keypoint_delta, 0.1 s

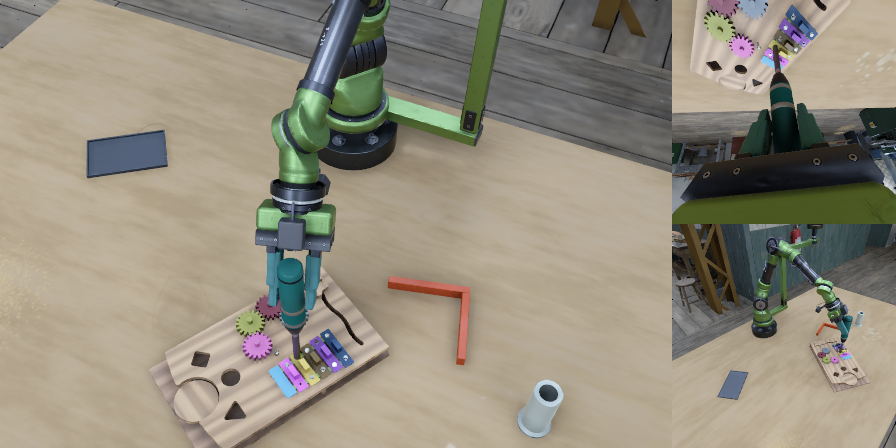R -56 799 526, -6 83 -56, 99 -1 -12, 37. Camera 993, 0 78 63, 100 0 0

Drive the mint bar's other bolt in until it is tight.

R500500500536500495463500505
